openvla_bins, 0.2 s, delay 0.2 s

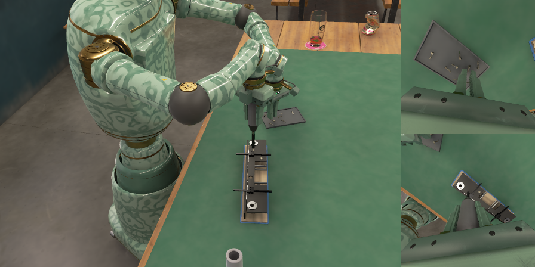R 160 -47 1148, 8 79 61, 69 40 -60, 33. L 263 -70 1388, 8 78 62, -82 40 -40, 9. Base. Camera 856, -9 -78 -62

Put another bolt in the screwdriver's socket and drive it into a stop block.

129 129 127 128 128 128 2 128 128 128 128 128 128 22 128 128 128
